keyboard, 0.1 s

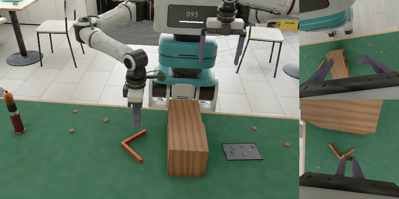R -38 637 764, 0 100 1, -5 1 -100, 20. L 281 481 969, 0 100 0, 100 0 -10, 128. Base. Camera 813, 1 57 82, 100 -1 0

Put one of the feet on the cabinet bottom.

R> d19 r2 s11 x20
